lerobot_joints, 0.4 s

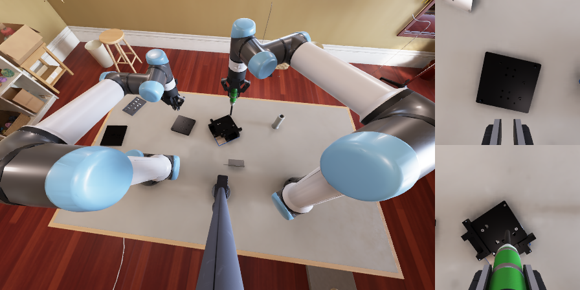R joints 33 7 90 98 90 34, 442 -9 297, 1 1 -100, 0 -100 -1, 31. L joints -2 -19 127 108 90 -2, 401 301 201, 0 0 -100, 0 -100 0, 12. Camera -100 7 842, 42 5 -91, 12 -99 0
{"right_j1.pos": 33.3, "right_j2.pos": 7.3, "right_j3.pos": 89.9, "right_j4.pos": 97.8, "right_j5.pos": 90.1, "right_j6.pos": 33.6, "right_grip.pos": 36, "left_j1.pos": -2.4, "left_j2.pos": -18.7, "left_j3.pos": 127.1, "left_j4.pos": 108.3, "left_j5.pos": 90.1, "left_j6.pos": -2.4, "left_grip.pos": 14}

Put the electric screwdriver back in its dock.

{"right_j1.pos": 23.0, "right_j2.pos": -1.0, "right_j3.pos": 96.8, "right_j4.pos": 95.9, "right_j5.pos": 90.2, "right_j6.pos": 23.3, "right_grip.pos": 0, "left_j1.pos": -2.4, "left_j2.pos": -18.6, "left_j3.pos": 127.1, "left_j4.pos": 108.3, "left_j5.pos": 90.2, "left_j6.pos": -2.4, "left_grip.pos": 14}
